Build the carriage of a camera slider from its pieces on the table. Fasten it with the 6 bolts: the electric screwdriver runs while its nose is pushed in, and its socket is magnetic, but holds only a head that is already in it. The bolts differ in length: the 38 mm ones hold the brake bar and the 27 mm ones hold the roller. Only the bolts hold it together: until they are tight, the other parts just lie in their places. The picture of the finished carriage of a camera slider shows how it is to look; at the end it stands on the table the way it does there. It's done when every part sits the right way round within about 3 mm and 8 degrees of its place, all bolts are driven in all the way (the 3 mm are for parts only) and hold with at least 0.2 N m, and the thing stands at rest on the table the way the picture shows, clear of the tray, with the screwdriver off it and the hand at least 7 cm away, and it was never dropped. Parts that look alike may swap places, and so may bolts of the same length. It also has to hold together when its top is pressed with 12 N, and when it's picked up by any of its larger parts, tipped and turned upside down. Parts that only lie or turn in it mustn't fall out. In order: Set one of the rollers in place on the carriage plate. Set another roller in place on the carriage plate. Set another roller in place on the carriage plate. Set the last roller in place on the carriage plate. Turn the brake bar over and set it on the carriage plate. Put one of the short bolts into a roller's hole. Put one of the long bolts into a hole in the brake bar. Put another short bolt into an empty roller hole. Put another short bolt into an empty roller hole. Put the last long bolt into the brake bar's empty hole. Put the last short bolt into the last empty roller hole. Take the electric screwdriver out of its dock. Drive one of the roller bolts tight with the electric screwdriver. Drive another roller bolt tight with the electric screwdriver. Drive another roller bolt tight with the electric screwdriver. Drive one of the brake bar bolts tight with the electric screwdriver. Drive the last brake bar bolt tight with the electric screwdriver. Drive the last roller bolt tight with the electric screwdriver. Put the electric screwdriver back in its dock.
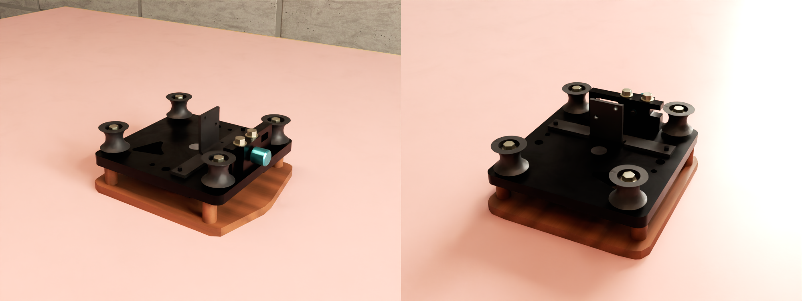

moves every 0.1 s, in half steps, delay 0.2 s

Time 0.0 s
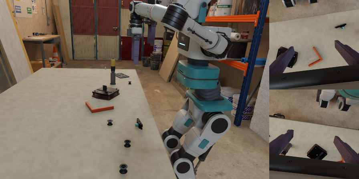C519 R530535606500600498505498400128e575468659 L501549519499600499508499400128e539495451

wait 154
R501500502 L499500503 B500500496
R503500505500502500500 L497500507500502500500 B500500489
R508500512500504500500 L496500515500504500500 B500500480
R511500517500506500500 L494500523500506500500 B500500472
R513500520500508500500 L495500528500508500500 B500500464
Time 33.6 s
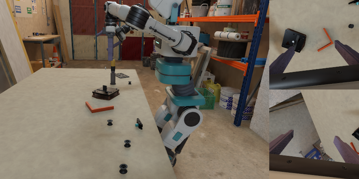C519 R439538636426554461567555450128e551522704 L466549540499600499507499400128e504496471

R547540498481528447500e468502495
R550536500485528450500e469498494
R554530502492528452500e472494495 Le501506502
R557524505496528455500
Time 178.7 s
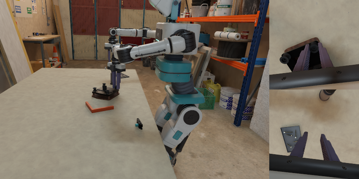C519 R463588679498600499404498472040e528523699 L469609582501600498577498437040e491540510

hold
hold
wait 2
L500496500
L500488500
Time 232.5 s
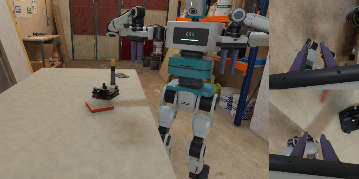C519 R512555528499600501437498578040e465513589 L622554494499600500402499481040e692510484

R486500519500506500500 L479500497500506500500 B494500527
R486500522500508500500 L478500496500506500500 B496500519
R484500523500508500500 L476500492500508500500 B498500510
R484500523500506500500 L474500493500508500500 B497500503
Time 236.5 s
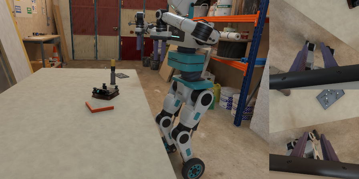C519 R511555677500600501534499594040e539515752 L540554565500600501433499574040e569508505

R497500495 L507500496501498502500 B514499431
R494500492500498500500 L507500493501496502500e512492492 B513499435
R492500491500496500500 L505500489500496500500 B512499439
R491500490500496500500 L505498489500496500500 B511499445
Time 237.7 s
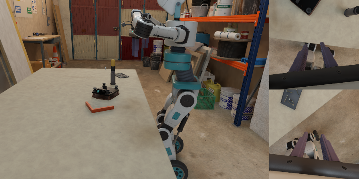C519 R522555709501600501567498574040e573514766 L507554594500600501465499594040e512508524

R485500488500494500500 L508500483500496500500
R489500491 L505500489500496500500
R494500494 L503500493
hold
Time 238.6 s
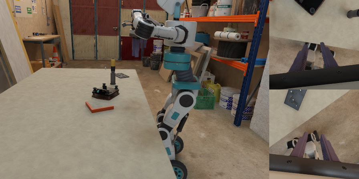C519 R518555706501600501564498577040e568514765 L508554591500600502462499592040e514509521

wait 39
R497502499500500500474
R494504499500498500500
R487510499500496500500
R476518497500492500500
R461528492500488500500
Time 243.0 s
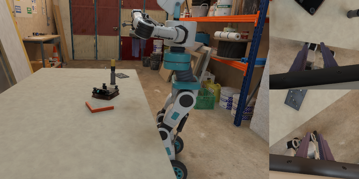C519 R517556706501600501563498578014e567515765 L508554591500600502462499592040e514509521

R446540491500484500500
R434550491500480500500
R428556490499478503500
R427558489499476503500
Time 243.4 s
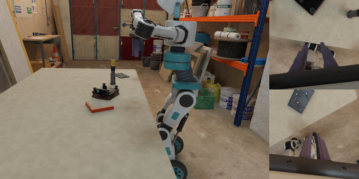C519 R508563704502600502555498584014e561517763 L508554591500600502462499592040e514509521

R427558489499476503500
R430556489499478503500
R434552489501478502500
R443544490501480502500e466510475
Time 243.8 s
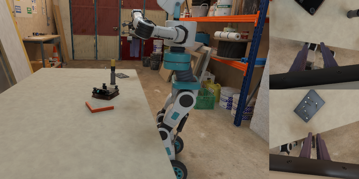C519 R491578701502600501537498593014e549524756 L508554591500600501462499592040e514509521

R453534491499486503500
R467524494499490503500
R481514496
R490506499499498503500
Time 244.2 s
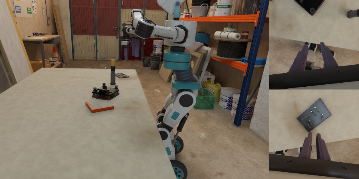C519 R482585699501600502526498596014e543526752 L508554591500600501462499592040e514508521

hold
hold
hold
hold
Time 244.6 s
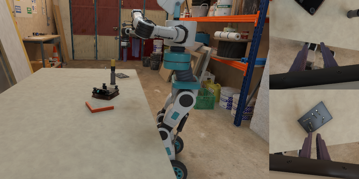C519 R481587698500600501525499597014e542526751 L508554591500600502462499592040e514508521

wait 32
R498504501502500499500
R498510501
R496524505504500499500
R493540512506502498500
R489552519509502499500
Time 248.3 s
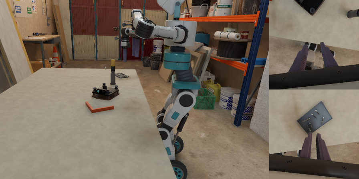C519 R480588699501600502525497597014e541527750 L508554591500600502462499592040e514508521

R488560525509502499500
R487562523509504499500
R486562522509504499500
R485562520509502499500
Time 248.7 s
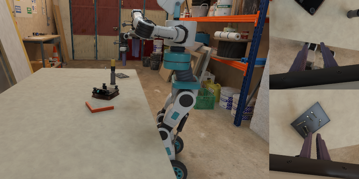C519 R478599703502600508526492596014e540531748 L508554591500600502462499592040e514508521

R486562519509502499500
R491554516507502500500
R496544512506500501500
R499530510
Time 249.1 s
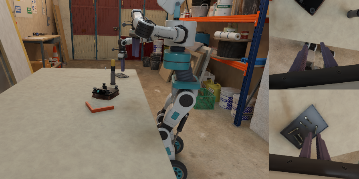C519 R475615708505599515528484595014e537537744 L508554591500600502462499592040e514508521

R501520504
R499510503
hold
R502502499500500500487
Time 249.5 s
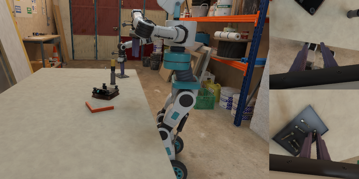C519 R475621710504598517528483594014e538539743 L508554591500600502462499592040e514508521

hold
hold
hold
hold
hold
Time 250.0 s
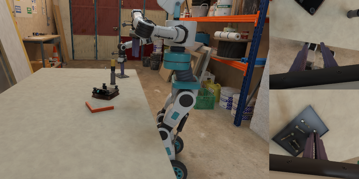C519 R475622709504598517528483594004e538539743 L508554591500600502462499592040e514508521

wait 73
L500502500500500500479
R500498500 L497504502502504499500
R502492499 L496510508505508497500
R502482499e499486506 L490520517512516492500
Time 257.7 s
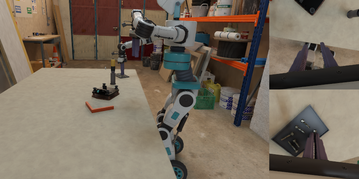C519 R475622709504598517528482594004e538539743 L508554591500600502462498592040e514508521

R501474497498498501500 L485532524518526490500
R499472488496496501500 L479546533525536488500
R502474477496492501500 L474556540533544485500
R508476461492484503500 L470560542540548488500
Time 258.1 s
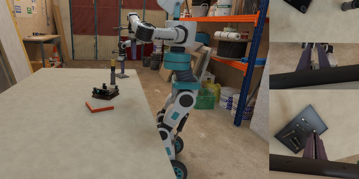C519 R475617709504599516527484595004e538537744 L505560594508599511477491597019e514513520

R513480448488480503500 L469562543542548491500
R515486437486476505500 L469562543546548493500
R515490429484472506500 L468562546548546496500
R515488425484472508500 L471560543548540499500
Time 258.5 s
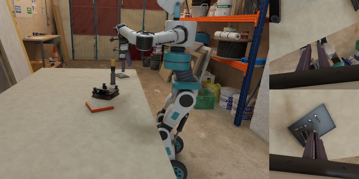C519 R479611697498600508512492599004e539536746 L496576603529588537514458590019e515527520

R513488426483472511500 L477556542544536501500
R513492426483470511500 L485548539537528504500
R515496425485470510500 L492538534527520504500
R514494421486470512500e497504495 L496530527517512503500
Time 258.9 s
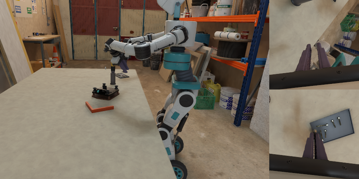C519 R483608680490599495490504599004e540537746 L490590612542573553536432564019e513539526

R514492421486472514500 L502522521510504501500
R515490422486472514500 L505512511
R518488423487472516500 L503506505501500502500
R516488424488472518500
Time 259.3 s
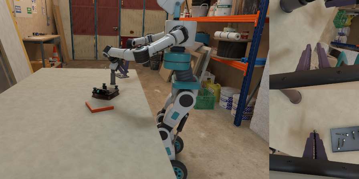C519 R487606665483597484470511595004e539538745 L490596617545568557539427556019e512543530

R517492426490472517500
R517492426490472517500
R517490426489472519500
R516488427490474521500
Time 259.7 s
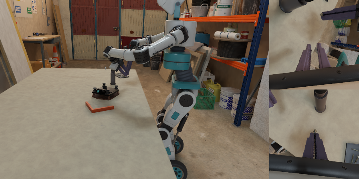C519 R492604649476593471449513585004e538541743 L490596617545568558540427556019e513544530

R516488427490474521500
R514490431492476520500
R511490437492480517500
R508492451493484514500
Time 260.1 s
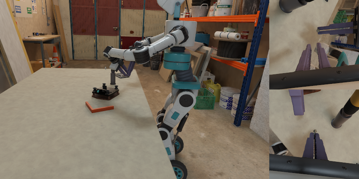C519 R497602631468585458429507570004e535546737 L490596617545569558540427556019e513544529

R505494465495488511500
R505496479497494507500
R503498491499496503500
hold
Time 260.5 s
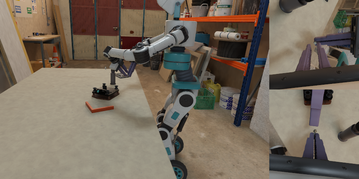C519 R499600624465580452422503563004e534548734 L490596617545569558540427556019e513544529

hold
hold
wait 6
R499500498
hold
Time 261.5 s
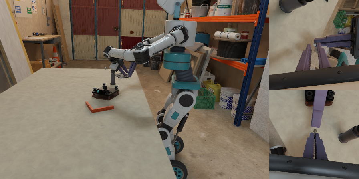C519 R499600623465580452422503562004e534548734 L490596617545569558540427556019e513544529

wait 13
L499500503
L501500504501502497500
L503504508502502496500
L507508510503502498500
L508510512
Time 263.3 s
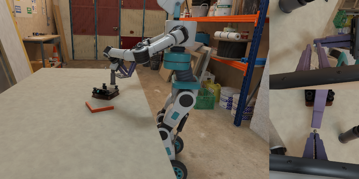C519 R499600623465580452422503562004e533548733 L490596617546568557539427555019e512544530

L507510510
L504508507
L502504503
hold
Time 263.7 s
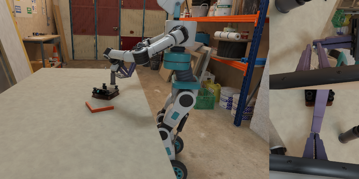C519 R499600623465580452422503562004e533548733 L491598620547567558539426554019e512546532

hold
L500500500502500499481
hold
L500500500500500500500
hold
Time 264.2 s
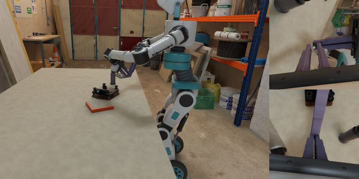C519 R499600623465580452422503562004e533548733 L492599620547566558539425554019e512546532

hold
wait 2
R500500500
hold
hold
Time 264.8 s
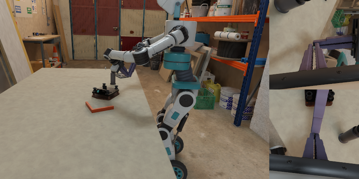C519 R499600623465580452422503562004e533548733 L491599620547566558539425554008e512546532

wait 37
R500500500498500501515
hold
hold
hold
hold
hold
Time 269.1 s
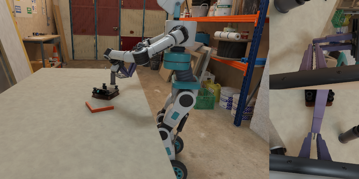C519 R499600623465580451422503562019e534548734 L492599620547566558539425554008e512546532

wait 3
R501498502 L499500498
R502494506 L497498495
R502486511502502499500 L494494492
R506482516501504497494 L491490490497498502500
R506480523499508491500 L483488482492496503500
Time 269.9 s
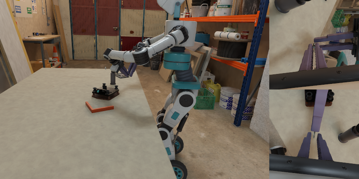C519 R499599625465580452422503563019e534547735 L491598619547566558539425554008e512545531

R502482532498516487500 L474488476487494506500
R497488538497528478500 L465488470479490512500
R491498544496536469500 L457488464472488516500
R485508553497544463500 L449494457467482520500
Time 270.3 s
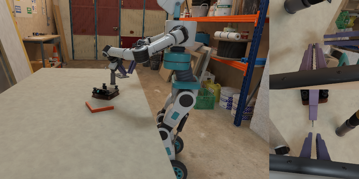C519 R500595629467582454429510570013e535545738 L487596615542572555540431561008e512543530

R481514558498550461500 L444498453465478523500
R480514559499554460500 L438494450466478525500
R479512558500556461500 L437490449465476526500
R479510558503556464500 L435490450466476528500
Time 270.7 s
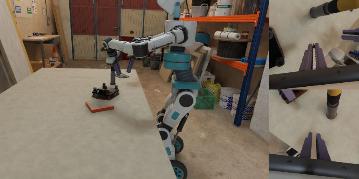C519 R493596642478590463470530591013e538543741 L474592604519591537538459583008e510533528

R478510561505556465500 L437490453469476528500
R478510561506558467500 L444494456475478527500
R479508558508558468500 L450500461478480525500
R480510557510558469500 L463510470482484520500
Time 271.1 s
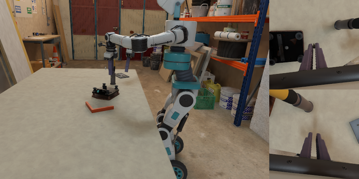C519 R485598655489596473520529594013e537542742 L461590594493599515527487595008e509527528

R479510555512558471500 L473514482488490515500
R478510556514560474500 L486516490494494509500
R478508561515560476500 L494516494
R480508559516556477500 L498514497
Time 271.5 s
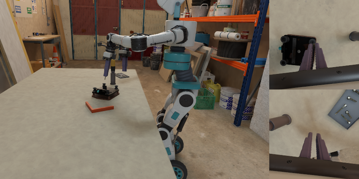C519 R477601669502598482565512575013e535540740 L455592590481598505519499598008e508527529

R483510553515552480500 L499508498
R485508542514544486500 L500504500
R487506531512532489500e486488490
R492504520508520494500 Le499492498
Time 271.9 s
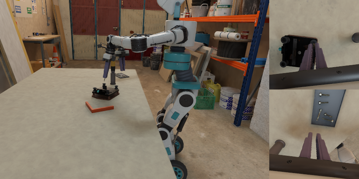C519 R472604682511599489588495547013e533539737 L455594589481598505519499598008e508528529

R495502511505510497500
R498500504502504499500
R500500500
hold
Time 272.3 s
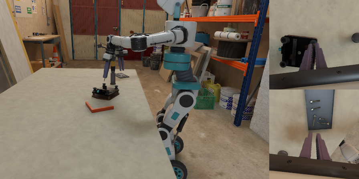C519 R470605687515599493593489534013e530538736 L455594589481598505519499598008e508527529

hold
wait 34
R500500500500500500497
R498504501 L499504498
R496510505 L498508497499500498500
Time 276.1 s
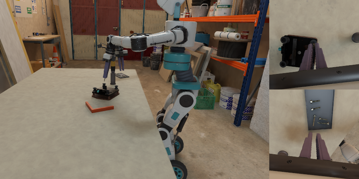C519 R470605687514599493593489534013e531538736 L455594589481598505519499598008e508527529

R493522512 L495514496499500496500
R490534517500498500500 L496518498
R490542521 L497516499501500497500
R492546524 L499510498
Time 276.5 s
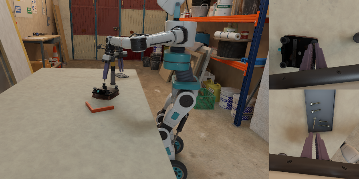C519 R469610689515599493593489534010e531539735 L454597589483598504519499598008e508528530

R496542519 L500508500
R497532509501498502500 L499508503
R500524500
R502516499 L503502501
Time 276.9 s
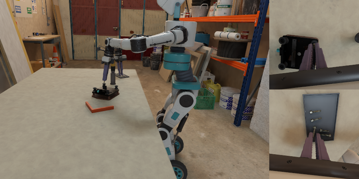C519 R468618693515599493593489535010e531542735 L454599589484599504518499598008e508529530

R502510499 L504502499
R502504499500500500490 L503502498
L502502496
L501502494
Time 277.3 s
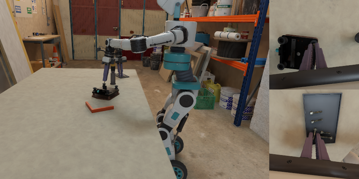C519 R468621692514599493593489536010e532544734 L454599589483599504518499598008e508529530

R499504498 L501502497
hold
L502500503
L503500505
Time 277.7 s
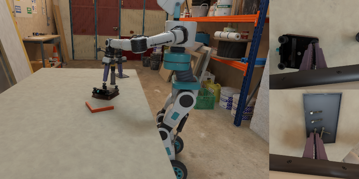C519 R468621692514599493593489536004e532544734 L455600588484599505518499598008e508530529

L502500503501500497500
L498500501498500494500
L496500498498500489500
L495500496498500487500
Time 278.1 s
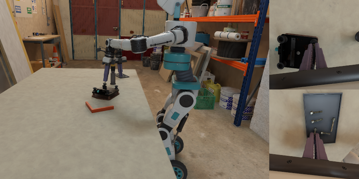C519 R468621692514599493593489536004e531544734 L455600588485599504518498598008e508530530

L494502499498500487500
L495502503495500486500
L492502503495500486500
L489502502497500485500
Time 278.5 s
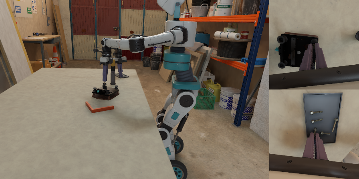C519 R468621692514599493593489536004e531544734 L454600588495600503518498598008e505529534

L493502500
L496504501501500497500
hold
hold
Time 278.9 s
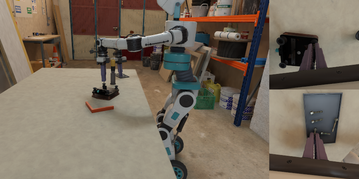C519 R468621692514599493593489536004e531544734 L452600589504600501518498598008e502529540

hold
hold
hold
hold
